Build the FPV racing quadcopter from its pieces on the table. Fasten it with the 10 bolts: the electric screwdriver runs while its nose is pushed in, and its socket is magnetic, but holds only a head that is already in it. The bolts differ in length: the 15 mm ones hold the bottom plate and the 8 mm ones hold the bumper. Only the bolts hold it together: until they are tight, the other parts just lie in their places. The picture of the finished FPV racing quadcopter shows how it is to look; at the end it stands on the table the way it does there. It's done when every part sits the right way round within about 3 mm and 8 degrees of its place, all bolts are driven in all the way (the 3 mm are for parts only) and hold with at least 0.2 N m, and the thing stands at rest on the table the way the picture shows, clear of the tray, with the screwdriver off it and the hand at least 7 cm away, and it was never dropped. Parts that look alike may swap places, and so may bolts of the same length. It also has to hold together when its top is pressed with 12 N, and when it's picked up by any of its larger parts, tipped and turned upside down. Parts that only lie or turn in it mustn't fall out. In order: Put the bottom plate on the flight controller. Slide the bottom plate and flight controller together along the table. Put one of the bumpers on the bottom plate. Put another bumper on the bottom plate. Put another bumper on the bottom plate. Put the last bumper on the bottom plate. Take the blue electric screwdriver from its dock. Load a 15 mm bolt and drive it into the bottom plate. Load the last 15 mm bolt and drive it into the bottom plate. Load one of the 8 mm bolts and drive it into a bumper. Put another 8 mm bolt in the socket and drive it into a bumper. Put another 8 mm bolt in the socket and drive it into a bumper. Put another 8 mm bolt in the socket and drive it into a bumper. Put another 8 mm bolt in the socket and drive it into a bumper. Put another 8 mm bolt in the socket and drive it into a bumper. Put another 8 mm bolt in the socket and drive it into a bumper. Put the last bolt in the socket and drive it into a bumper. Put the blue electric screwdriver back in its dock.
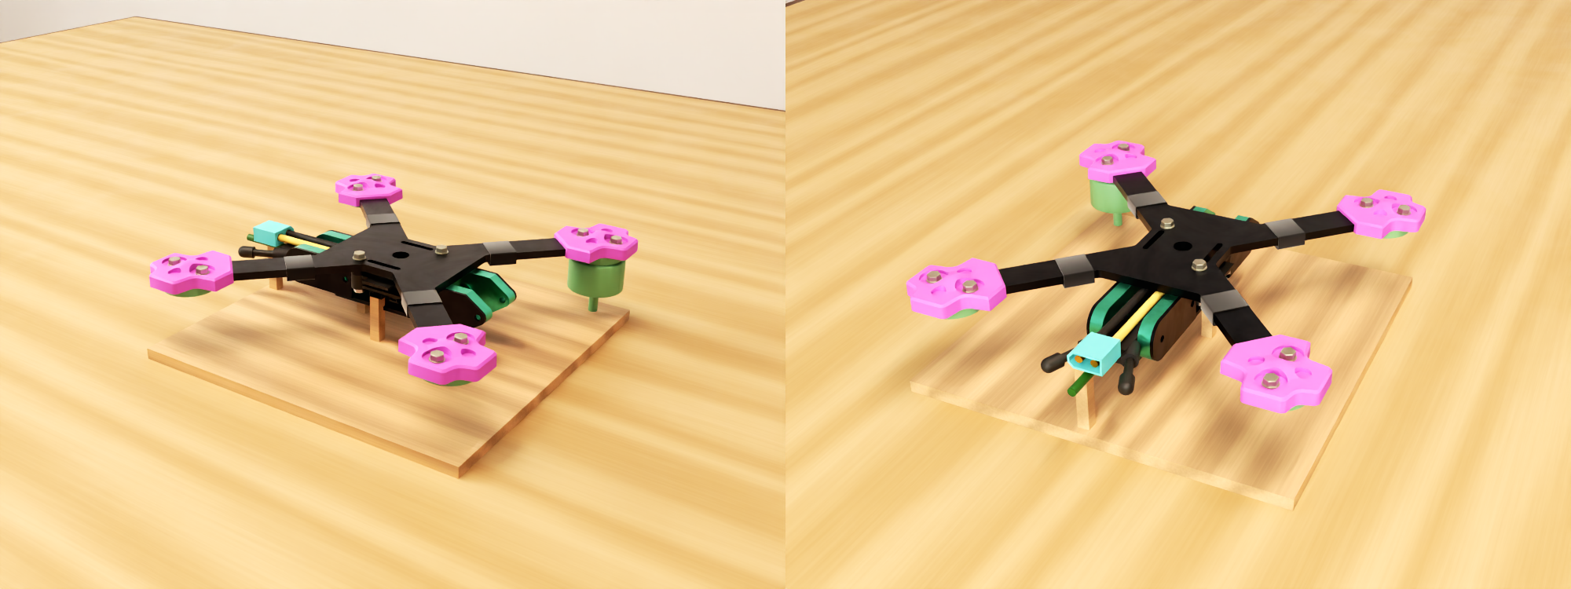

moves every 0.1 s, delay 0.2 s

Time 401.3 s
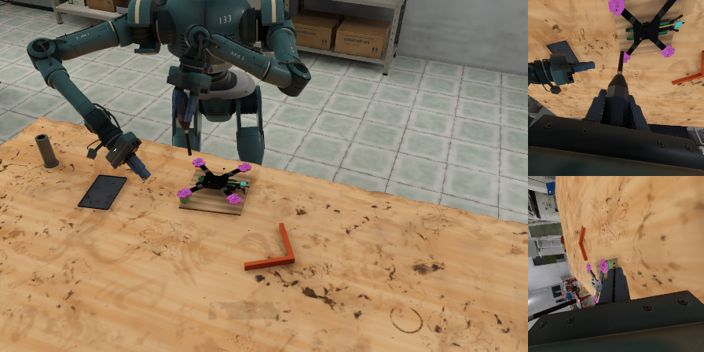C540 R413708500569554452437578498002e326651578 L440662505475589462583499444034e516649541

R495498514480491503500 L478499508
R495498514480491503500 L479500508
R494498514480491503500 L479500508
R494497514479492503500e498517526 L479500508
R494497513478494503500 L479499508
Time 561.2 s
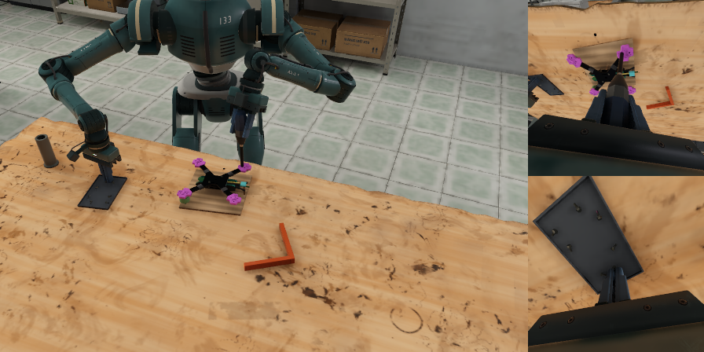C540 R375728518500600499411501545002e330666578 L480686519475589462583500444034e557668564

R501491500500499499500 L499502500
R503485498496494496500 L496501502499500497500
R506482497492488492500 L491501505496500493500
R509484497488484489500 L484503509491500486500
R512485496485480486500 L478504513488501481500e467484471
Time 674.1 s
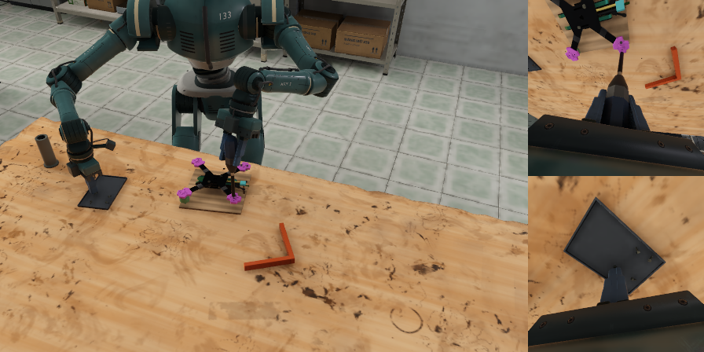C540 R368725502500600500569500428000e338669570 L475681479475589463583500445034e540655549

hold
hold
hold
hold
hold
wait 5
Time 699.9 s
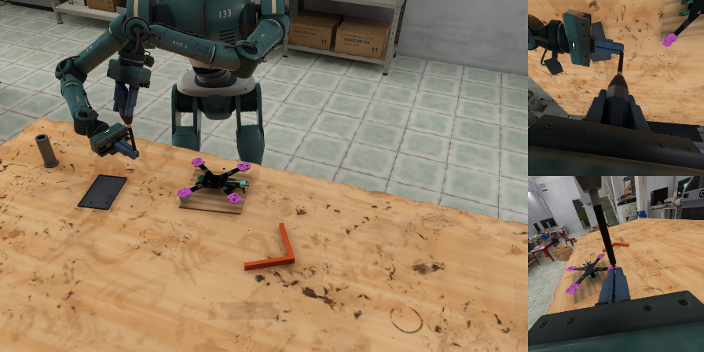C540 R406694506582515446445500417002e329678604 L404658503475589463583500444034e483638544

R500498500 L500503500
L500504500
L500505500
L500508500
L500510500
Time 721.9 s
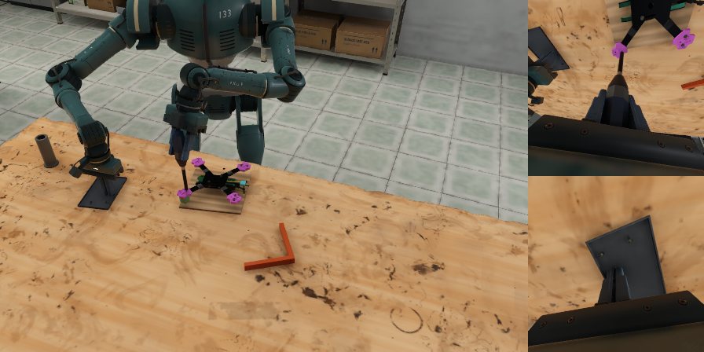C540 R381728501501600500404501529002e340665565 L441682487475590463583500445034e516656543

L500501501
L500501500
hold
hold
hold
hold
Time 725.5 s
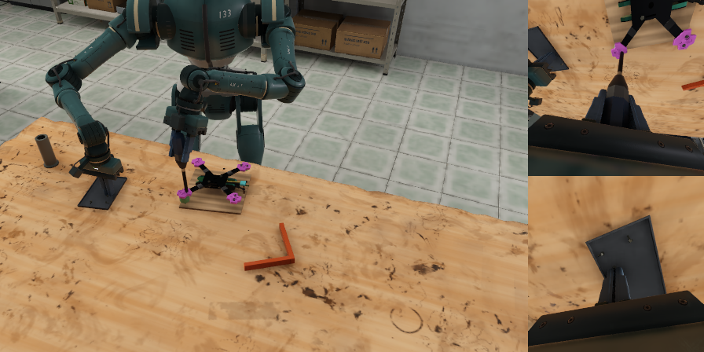C540 R381728501501600500404501529002e340665565 L440684487475590463583500445034e515657543

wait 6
L500501500
L500503500
L500505500
L501505500
hold
R500501500 L500505500
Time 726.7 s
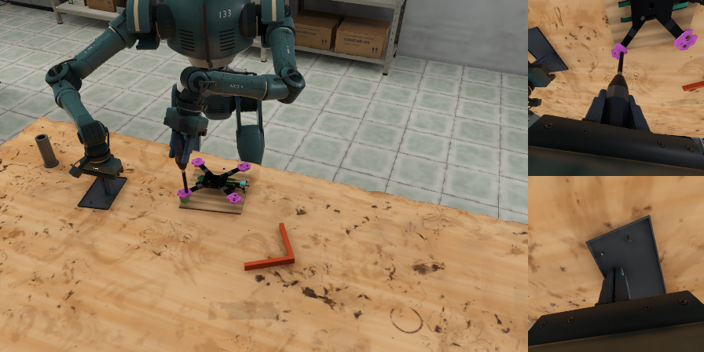C540 R381728501501600499404501529002e340665565 L440684487475590463583500445034e516657543

hold
hold
hold
L501505500
hold
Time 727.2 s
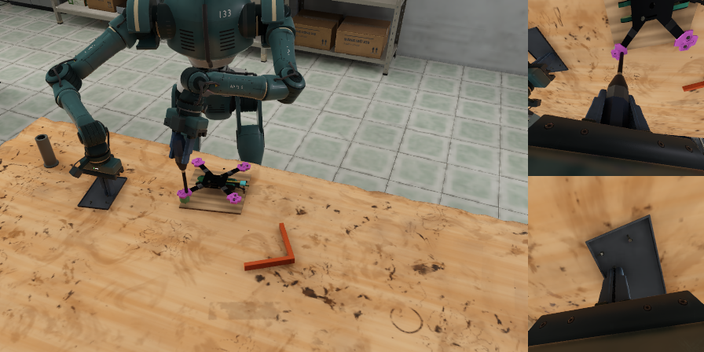C540 R381728501501600499404501529002e340665565 L440685487475590463583500445034e516658544

hold
hold
hold
L501505501
hold
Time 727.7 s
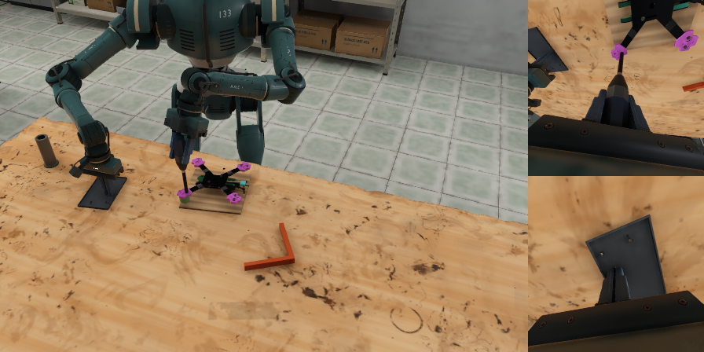C540 R381728501501600499404501529002e340665565 L441685487475590463583500445034e516658544

hold
hold
L501505500
hold
hold
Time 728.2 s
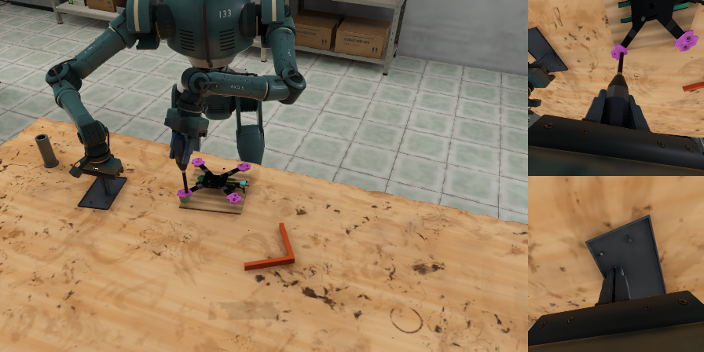C540 R381728501501600499404501529002e340665565 L441685487475589463583500445034e516658544

L501505500
hold
hold
L501505500
hold
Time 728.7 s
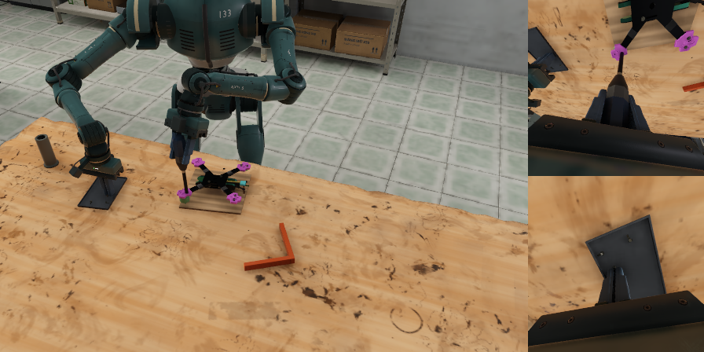C540 R381728501501600499404501529002e340665565 L441685487475589463583501445034e516658544

hold
L501505500
hold
hold
L501505501
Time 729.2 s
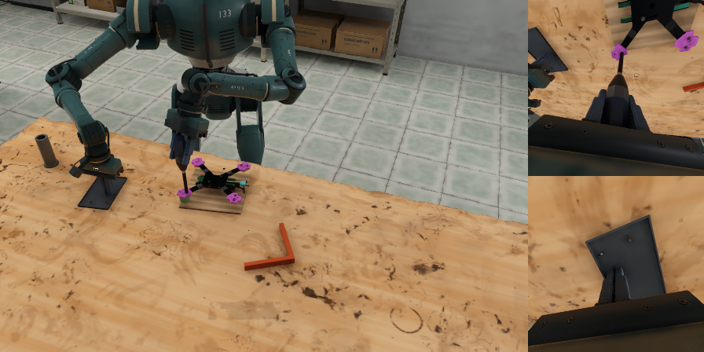C540 R381728501501600499404501529002e340665565 L441685487475589463583501445034e516658544

hold
L500506500
L500505500
hold
hold
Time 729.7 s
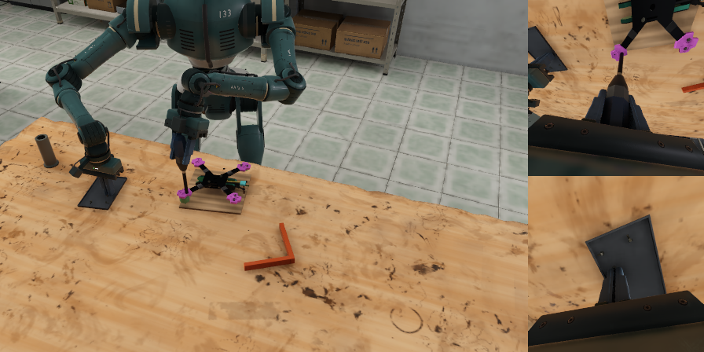C540 R381728501501600499404501529002e340665565 L441686487475589463584500446034e516659544

hold
hold
Le477537513
hold
hold
hold
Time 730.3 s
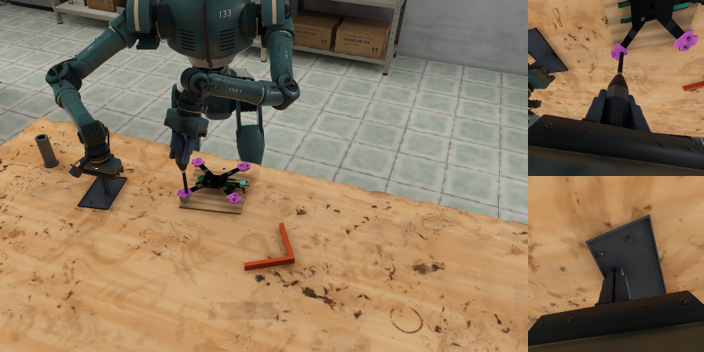C540 R381728501501600499404501529002e340665565 L440686487475589463583500445034e512664546

hold
hold
hold
hold
hold
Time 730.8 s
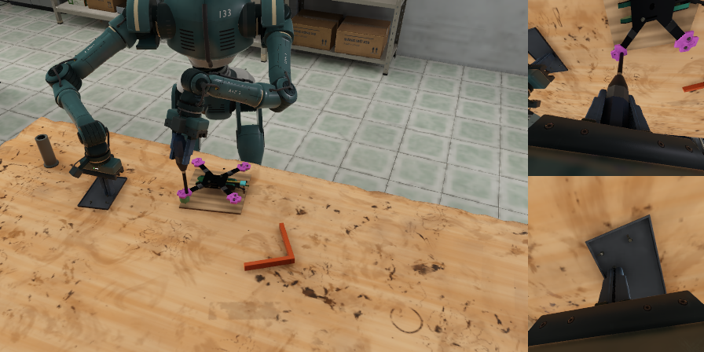C540 R381728501501600499404501529002e340665565 L441686487475589463583500445034e510667547

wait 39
R500498500
R501493500 L500504500
R502488500499498498500 L499503501500500498500
R504485501494493495500 L496501503498500495500
R505484501489488491500 L490501506495500491500
R507485503486484488500 L482503512490500484500
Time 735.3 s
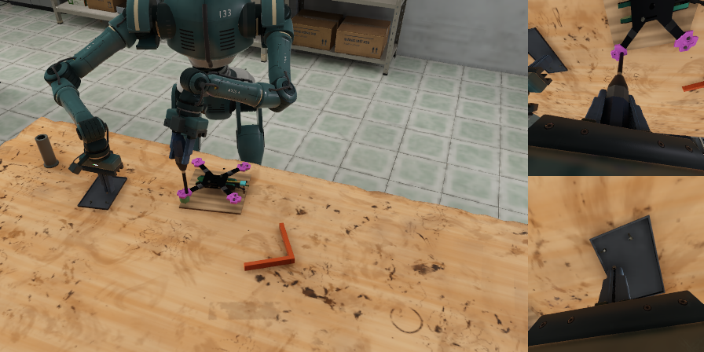C540 R382723502504600495403505524002e338663567 L440685487478590461583497445034e509667547

R508485503484482487500 L478505515488501480500
R509486504483482487500 L479506514488501481500
R510487504482482486500 L484503510491500486500
R511486505481482487500 L492494505
R511485505479482488500 L497480501502501503500
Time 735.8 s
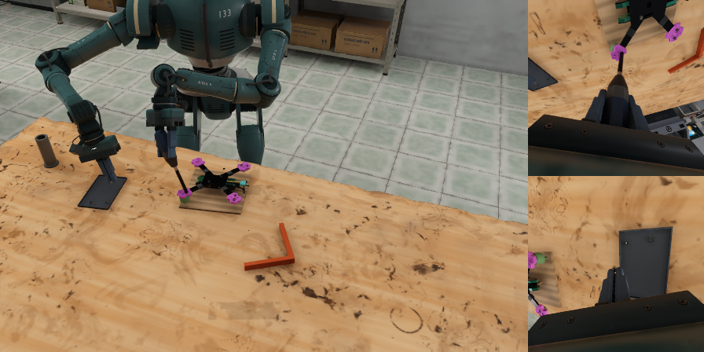C540 R386715504530592474405528490002e329660579 L430687493504583444577462449034e498663546

R510484505478484489500 L500464499506501510500
R509484505477485489500 L502454497509500514500
R510483506476485490500 L502450496509500515500
R510484506476487491500 L500454496508500514500e503478494
R509485505477489492500 L497461498507500512500e504474494
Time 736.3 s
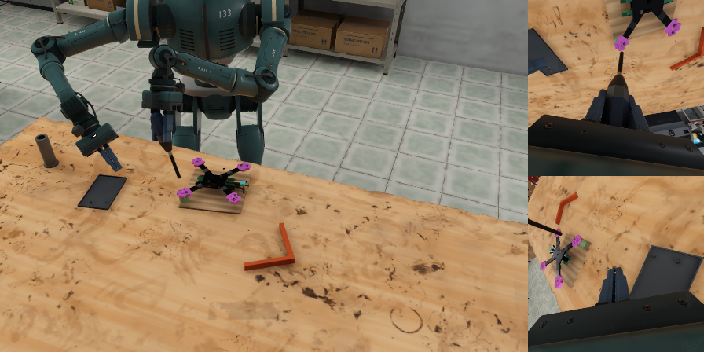C540 R391707507559567455421535449002e321654594 L430671493492588452581477446034e496657544

R507486504478491493500e499510516 L494468501506500510500
R508486504478492494500 L482478506504500506500e495477497
R510486505477491493500 L468488512502500503500e489471499
R511485503478491493500 L460493517e481474502
R512488501481494494500e516539512 L457498520500500501500e476479505
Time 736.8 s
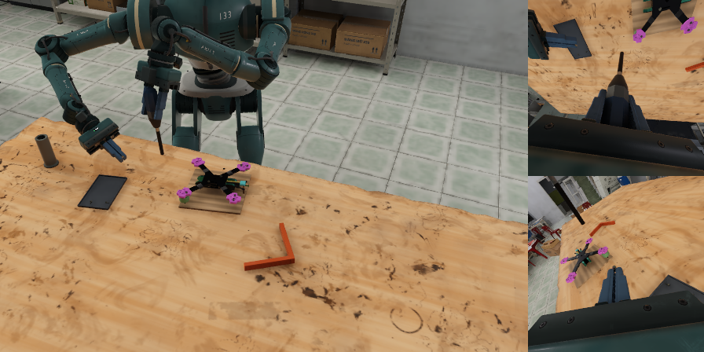C540 R396698510577532445439514422002e321660604 L421653495476590463583499444034e494641542

R517492496487496496500 L462504517
R520495490493497499500 L472505512e482492506
R518499490497498499500 L485507507
R512500492 L494503502e499495500
R506501496e500505494 L499502501
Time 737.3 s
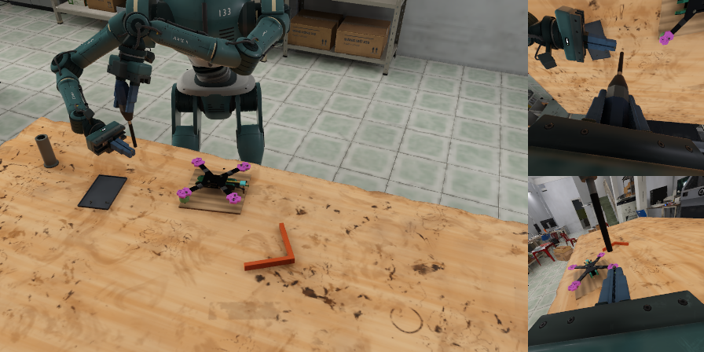C540 R404694508583515446445501416002e327673605 L404655502475589463583500445034e484635544

R502500499 Le502498500
Re498501500
hold
hold
hold
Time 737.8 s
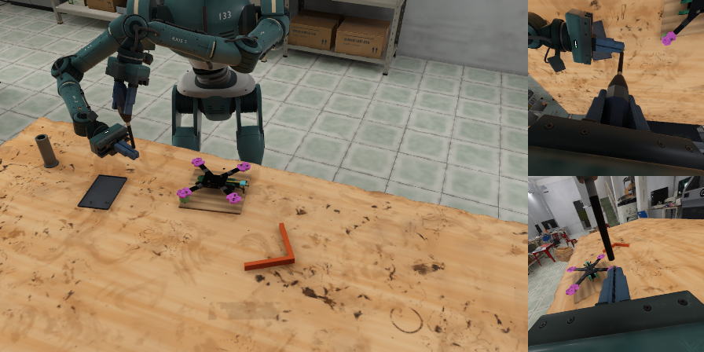C540 R406694506583515446445501416002e328675602 L404655503475589462583500444034e484633544

hold
L500499500
hold
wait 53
L501502500
L501505500
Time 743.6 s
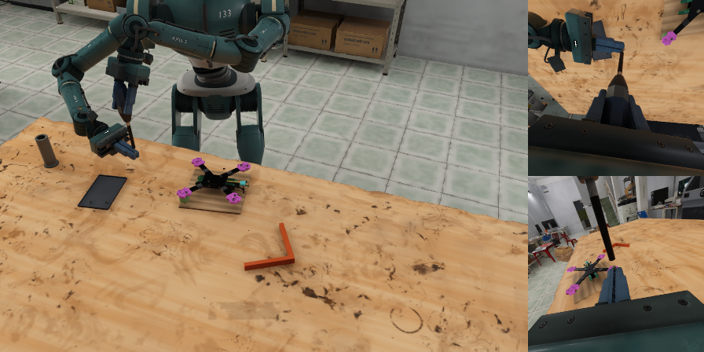C540 R406694506583515446445501416002e328675602 L404656502475589463583500444034e484633544

L501506500
L501505500
L500503500
L500502501
L500502501
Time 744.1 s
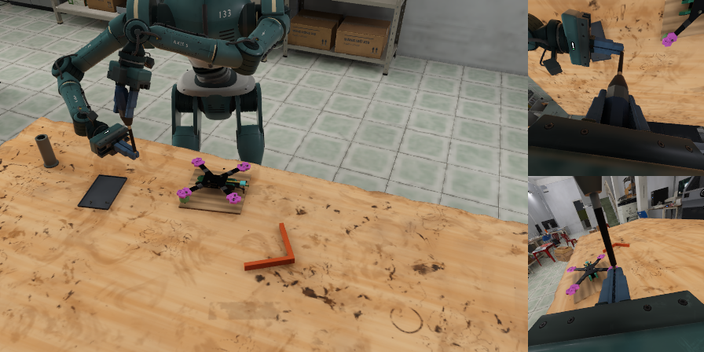C540 R406694506583515446445501416002e328675602 L404659502475589463583500445034e485635544

L501502500
L501503500
L500504500
L500506500
R500497500499500500500 L500508499
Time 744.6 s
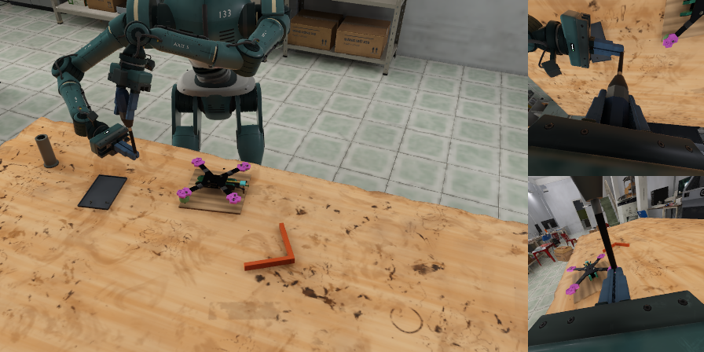C540 R406695506583515446445501416002e328675602 L404660502475589463583500444034e485636544

L501503499
L501496499
L500495500
hold
hold
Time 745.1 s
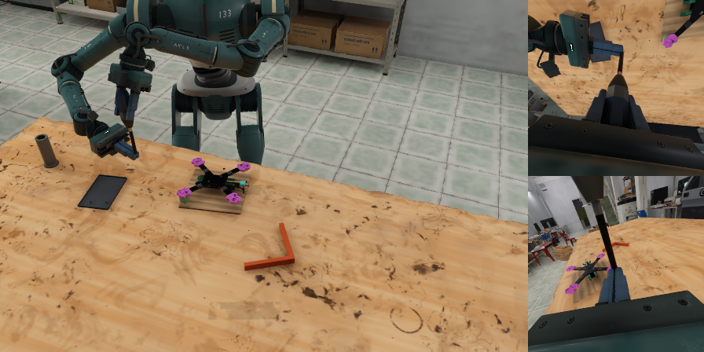C540 R406694506583515446445500416001e328675602 L404660502475589463583500445034e485636544

L500499500
hold
hold
hold
hold
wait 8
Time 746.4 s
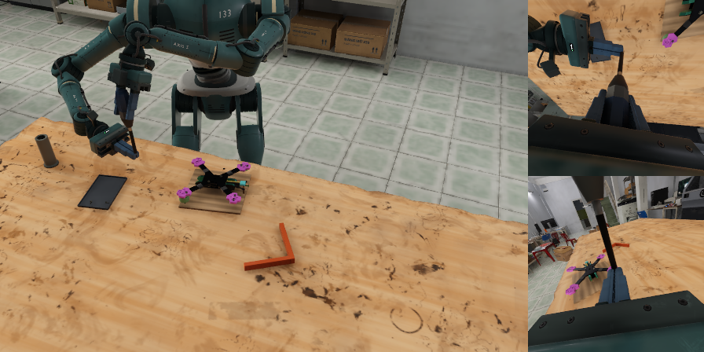C540 R406694506583515446445500416001e328675602 L404660502475589463583500444034e485636544

hold
hold
hold
hold
hold
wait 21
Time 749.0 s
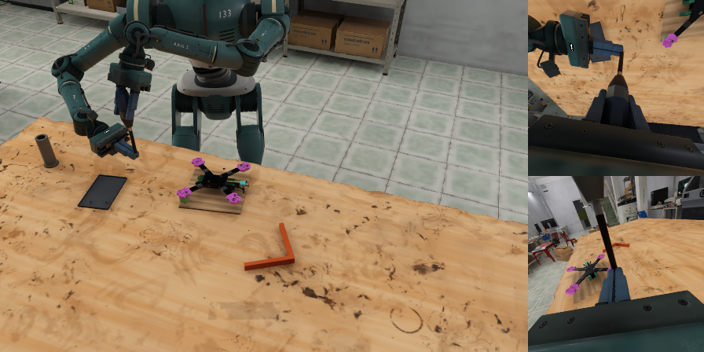C540 R406694506583515446445500416002e328675602 L404660502475589463583500444034e485636544

hold
hold
hold
hold
R500500500500500500514
R500500500500500500508
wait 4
R499500502 L500495500
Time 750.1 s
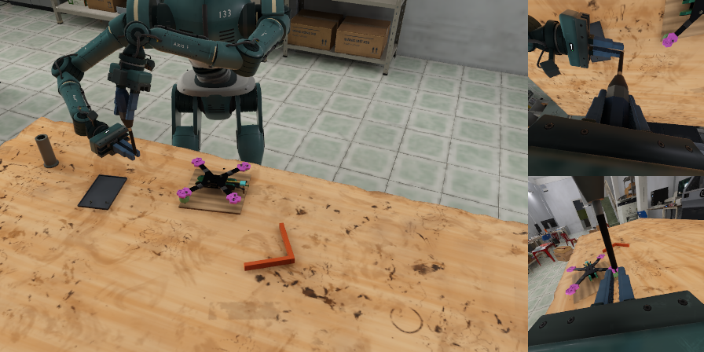C540 R406694506583515446445500416010e328675602 L404660502475589463583500444034e485636544

R495500504 L501489501
R489501506501500500500 L510492498
R482501509504501500500 L525505490
R481502508510503499500 L536516484
R486505502518505499500 L539520483
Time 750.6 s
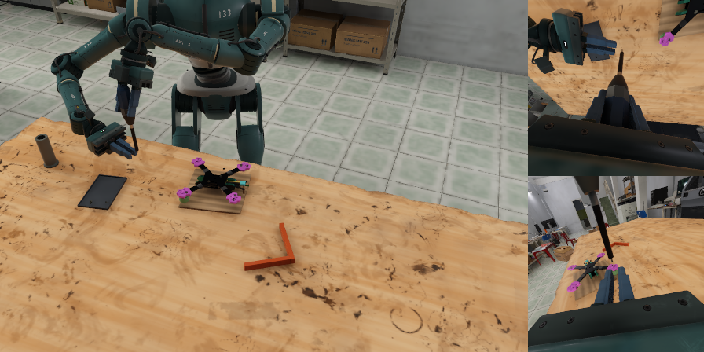C540 R402694508583516446445502417010e327674604 L407658501475589462583500444034e486635543

R491507496525507499500 L538521483
R493509492530509498500 L539523482
R493509490531511498500 L536523483
R492509489531512499500 L529520486
R492509489531514499500 L520518489
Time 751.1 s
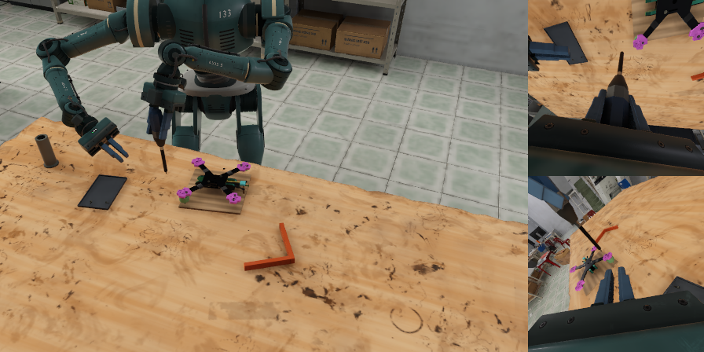C540 R396698506575540448435540436010e320656599 L430671490475589462583500444034e509647541

R493509490530516499500 L509518494
R493510490530518500500 L503516498
R493510490530520500500 L501509500
R493509490529521501500 L500502500
R493509491529522502500
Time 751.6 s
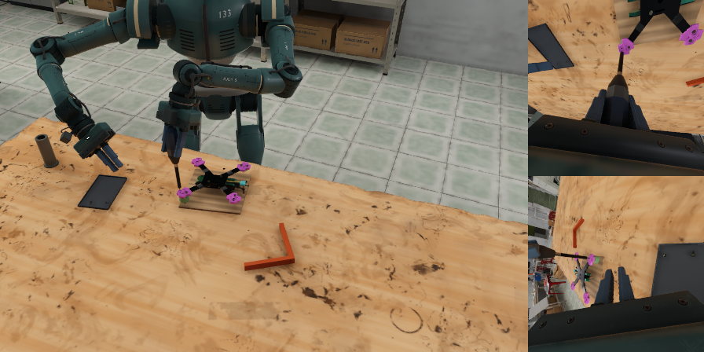C540 R392704500561567458423564490010e323654588 L436681487475589462583500444034e513652542

R493509492527524503500 L500500500
R493511492525526504500
R493512493523527505500
R494513494521528507500
R495513495519529508500
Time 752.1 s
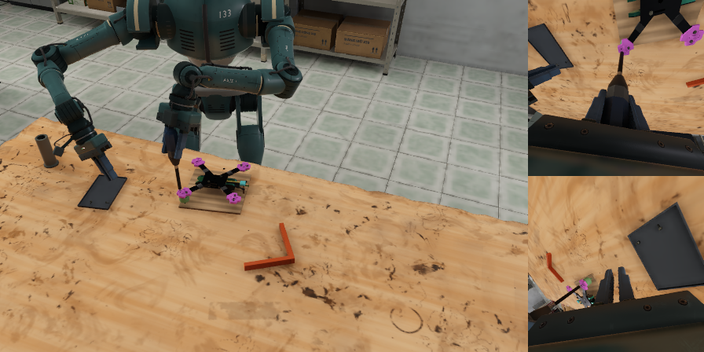C540 R388710495540588474431548554010e329656575 L436681487475589462583500445034e513652542

R494513495517530509500e516499477
R494513495515530510500
R495512495514530510500
R495513496513529510500
R495514497511524509500
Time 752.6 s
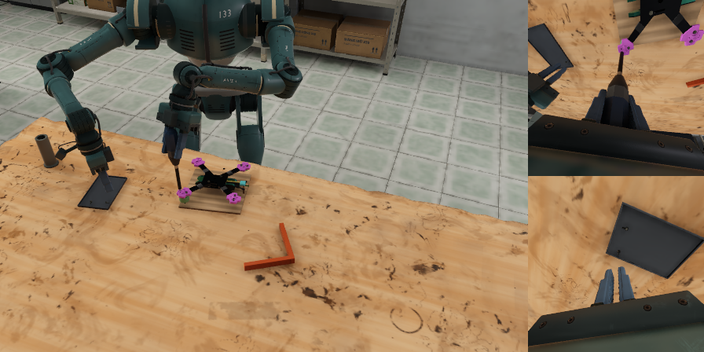C540 R385717492513599489469514594010e339656562 L436681487475589462583500445034e513652542

R496515498508518507500
R499514499504509503500
R500510500
R500505500
hold
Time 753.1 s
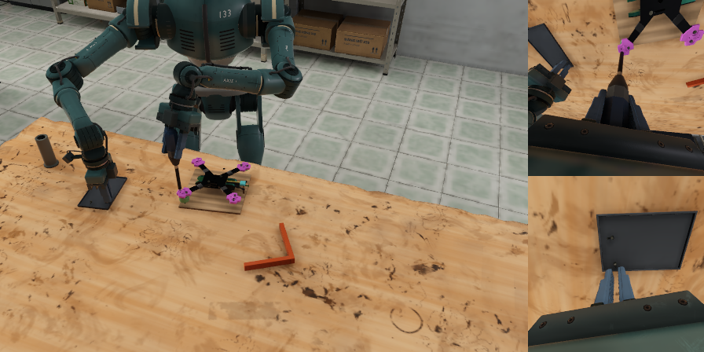C540 R383724491501600500495500600010e346658556 L436681487475589463583500445034e513652542

hold
hold
hold
hold
hold
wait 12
